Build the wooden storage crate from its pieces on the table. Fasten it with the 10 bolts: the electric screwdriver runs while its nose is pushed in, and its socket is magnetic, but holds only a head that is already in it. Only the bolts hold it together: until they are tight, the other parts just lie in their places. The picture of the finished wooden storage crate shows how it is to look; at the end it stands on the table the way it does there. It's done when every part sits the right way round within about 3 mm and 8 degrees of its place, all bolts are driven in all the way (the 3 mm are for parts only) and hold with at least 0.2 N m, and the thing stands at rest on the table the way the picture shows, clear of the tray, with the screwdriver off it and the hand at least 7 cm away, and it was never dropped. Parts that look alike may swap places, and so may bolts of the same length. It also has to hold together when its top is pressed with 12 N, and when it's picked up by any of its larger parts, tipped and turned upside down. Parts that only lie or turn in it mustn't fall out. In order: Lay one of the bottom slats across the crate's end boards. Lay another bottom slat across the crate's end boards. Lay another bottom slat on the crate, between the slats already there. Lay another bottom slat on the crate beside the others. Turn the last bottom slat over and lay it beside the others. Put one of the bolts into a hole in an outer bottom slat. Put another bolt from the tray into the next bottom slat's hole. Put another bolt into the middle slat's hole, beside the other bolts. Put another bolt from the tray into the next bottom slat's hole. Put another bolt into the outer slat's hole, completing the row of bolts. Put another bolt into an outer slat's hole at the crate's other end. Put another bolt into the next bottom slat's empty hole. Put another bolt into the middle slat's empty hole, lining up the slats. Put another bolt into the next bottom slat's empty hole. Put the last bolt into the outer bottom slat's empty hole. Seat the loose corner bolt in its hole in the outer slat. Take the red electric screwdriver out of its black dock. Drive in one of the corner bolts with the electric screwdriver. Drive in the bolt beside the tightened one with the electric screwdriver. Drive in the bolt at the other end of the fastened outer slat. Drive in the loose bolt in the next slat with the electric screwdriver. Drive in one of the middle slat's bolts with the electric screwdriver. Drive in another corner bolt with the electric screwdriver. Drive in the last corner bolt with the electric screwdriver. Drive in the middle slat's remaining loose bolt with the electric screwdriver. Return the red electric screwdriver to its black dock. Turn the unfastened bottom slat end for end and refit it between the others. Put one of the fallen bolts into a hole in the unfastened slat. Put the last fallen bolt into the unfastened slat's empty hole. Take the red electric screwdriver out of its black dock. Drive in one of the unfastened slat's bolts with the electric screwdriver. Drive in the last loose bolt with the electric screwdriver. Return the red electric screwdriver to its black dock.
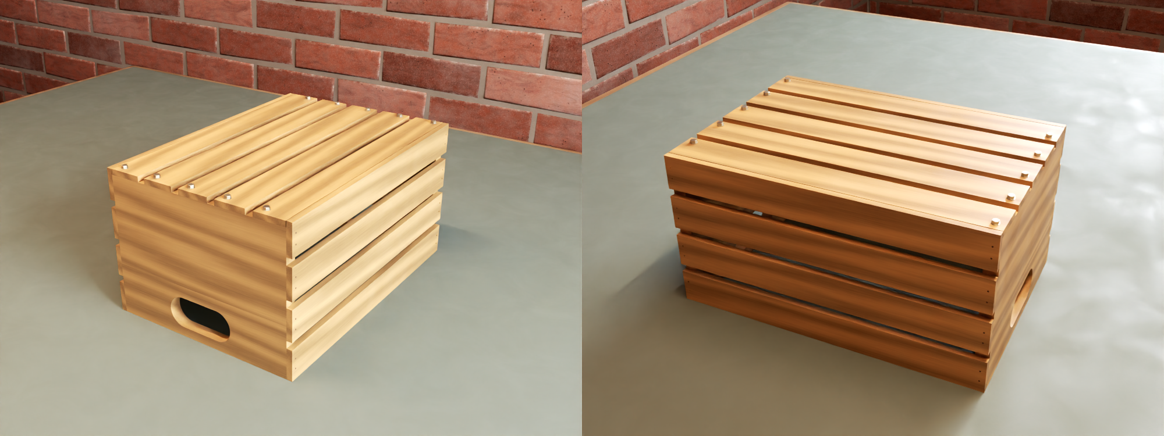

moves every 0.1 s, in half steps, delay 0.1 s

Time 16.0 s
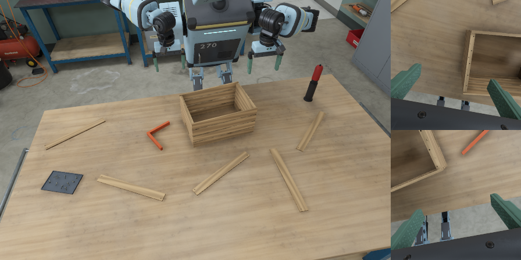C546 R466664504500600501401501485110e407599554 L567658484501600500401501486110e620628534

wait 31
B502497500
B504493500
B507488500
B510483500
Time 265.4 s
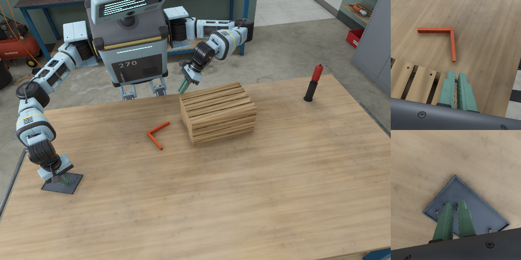C546 R357727395500600502429501430010e322663463 L475687490446581477462501593006e557648560

hold
hold
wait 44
L500506500
L500510498
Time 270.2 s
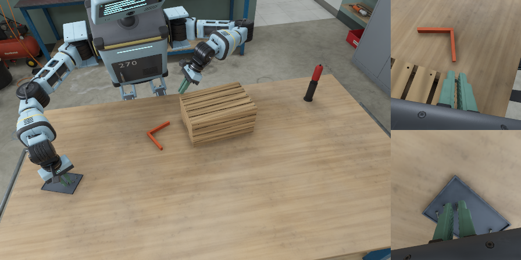C546 R357727395500600501429501430010e322663463 L475687490446581477462501593006e557648560

L500508500
R500506500 L500504500
R500518500 L500504500
R500526500500502500500
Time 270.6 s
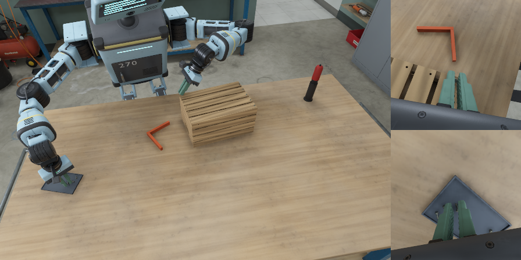C546 R357727395500600501429501430010e322663463 L475689490446581477462501593006e557649560

R500520500 L500504500
R502510500
R502504500 L500502500
R500504500 L500502500
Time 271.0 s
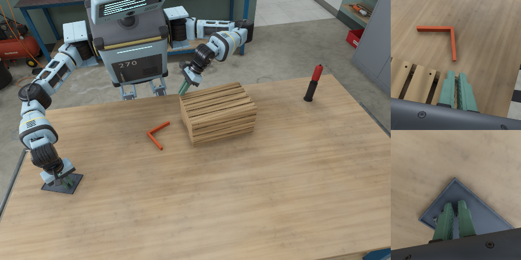C546 R357732395500600501428501431010e323665463 L475690490446581477462501593006e557649560

R500502500
hold
R500502500500500500490
hold
hold
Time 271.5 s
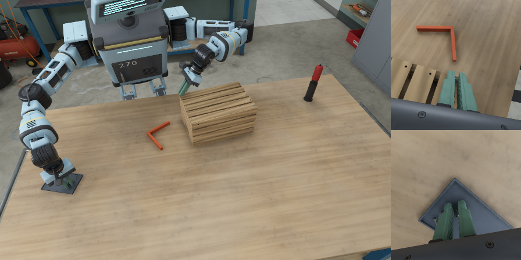C546 R357732394500600501428501431005e323665463 L475690490446581477462501593006e557649560

hold
hold
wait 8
L500502500
L500506500
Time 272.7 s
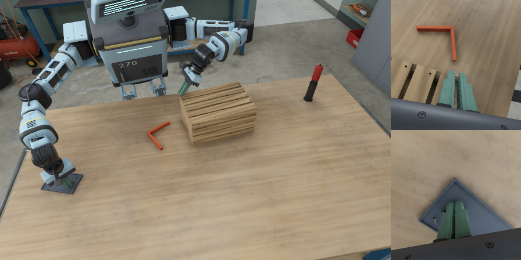C546 R357732395500600501428501431002e323665463 L475690490446581477462501593006e557649560

hold
L500504500500500500515
L500502500500500500510
hold
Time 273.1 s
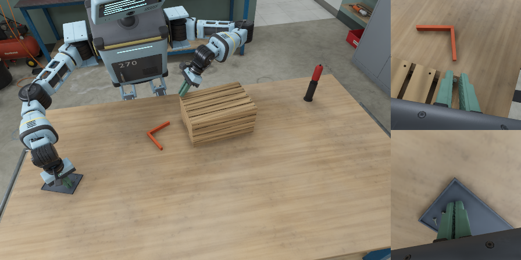C546 R357732395500600501428501431002e323665463 L475691490446581477462501593018e557649560

hold
R500498500
R502482502500502500500 L500494498
R508460503502506498500 L500486498
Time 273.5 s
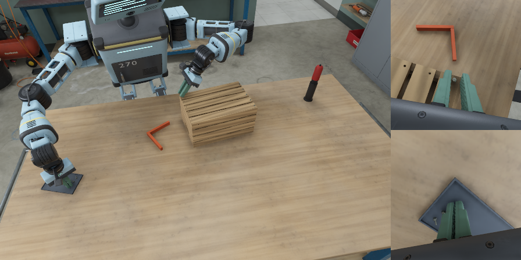C546 R357731395500600502428501431002e323665463 L475691490446581477462501593016e557650560

R532450516508518497500e507474493 L500480498
R560452529516532496500 L500478496
R579458537522540495500 L496476484
R585464538524544495500 L493476475498500502500
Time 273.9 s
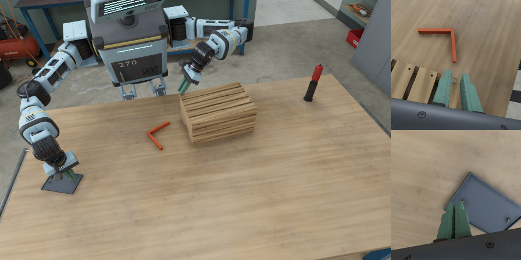C546 R366721399504600509417508445002e325661462 L475686489446581477462501593016e556648559

R585464540524546495500 L490480465498500504500
R587464542524548495500 L489488457498500504500e490492463
R589466540524548495500e533492490 L489492455498500504500
R587466538524546495500 L489490455
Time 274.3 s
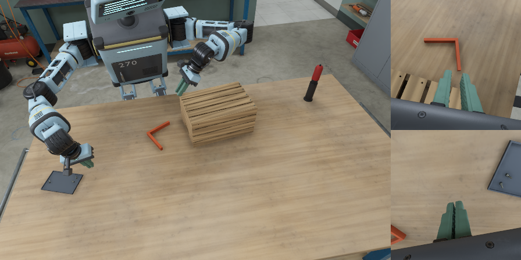C546 R385713408513596524404518480002e333660459 L473683481444579477463501593016e555646553

R587464538523546493500 L489490455498500504500
R587464540523546493500 L489490455498500504500
R587464540523546493500 L489490457498500504500
R589464538524548495500e520498496 L487492457
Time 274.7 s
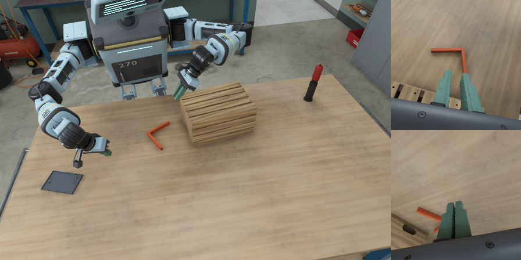C546 R404705416526590533404521518002e339660458 L470680471441577476463501593016e552646544

R589466536524548495500 L489492455496498502500e484496468
R591464536521546493500 L489490455496498504500
R589464538521546493500 L489490457498500504500
R589468538524548495500 L489492457498500504500
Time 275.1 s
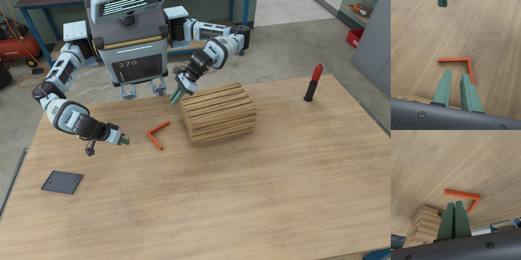C546 R424697424542583536418518554002e344659457 L467678461439575475462501593016e548646537

R589466534524548495500 L489490455
R587464534523546493500 L487490457498500504500
R584464532521544493500e514496498 L487490457498500504500e480496470
R578468529519542494500 L489492455496500504500
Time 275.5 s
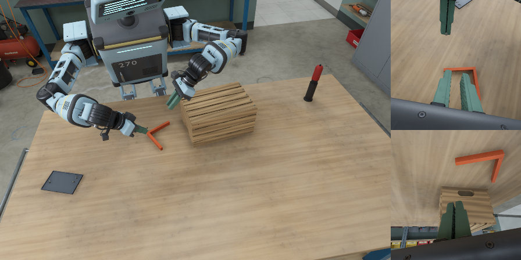C546 R443690432557575532443509581002e348661457 L465676452437573474463500593016e544647529

R559474523516532496500 L487492455
R538484516512522497500 L485496459498500502500
R519492508506512497500 L482504466498498502500
L481512474
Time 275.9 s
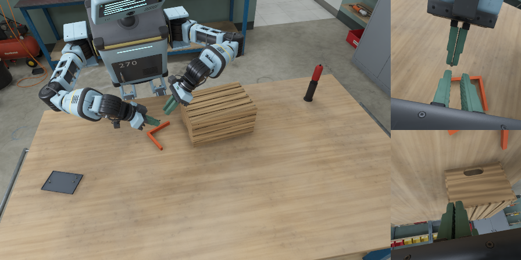C546 R454685437566571527462501592002e351660457 L462675442435572473463501593016e538647522

L484514482
L485514490
L489512495
L494508497
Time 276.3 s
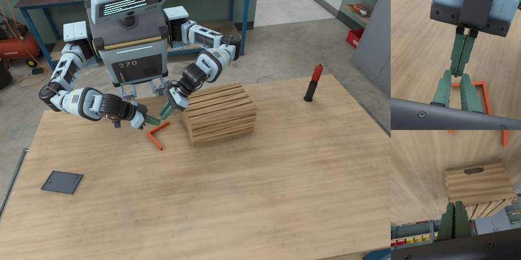C546 R454685437566570526462501593002e351660457 L458678439435571473462501592016e535648518

L496504498
hold
hold
hold
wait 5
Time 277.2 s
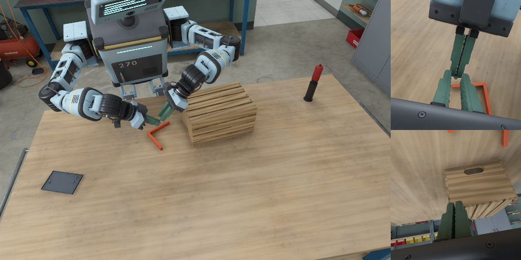C546 R454685437566571526462501593002e351660457 L457679438435571472462501592016e535649518

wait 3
L496506498
L490512497
L490512499
L494506499e498496498
L498504500
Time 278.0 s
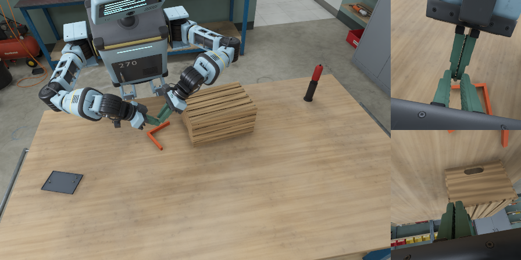C546 R454685437566571526462501593002e351660457 L456681438436571473462501592016e534650517

L498502500
hold
hold
L500500500500500500484
